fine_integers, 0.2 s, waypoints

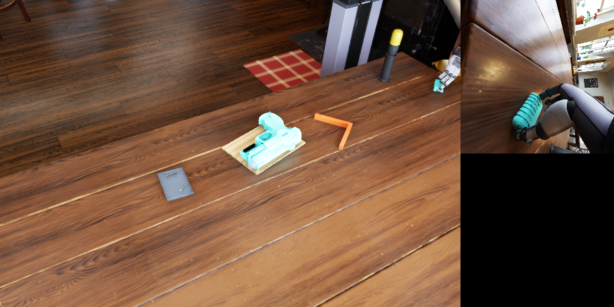R 610 -240 16, -34 -24 -91, 58 -81 0, 44, tips 13 1 105, 13 78 106, 6 38 53, -8 37 47. Base. Camera 1388 -1652 884, -64 38 -67, 50 86 1
60988,-24018,1571,28057,8978,-6180,4447,1268,77,10524,1264,7812,10601,559,3755,5300,-846,3652,4664,0,0,0

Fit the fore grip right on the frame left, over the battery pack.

60989,-24020,1258,28063,8986,-6187,2911,1299,1055,10595,1254,6866,10655,559,3729,5326,-845,3655,4656,-3,18,0
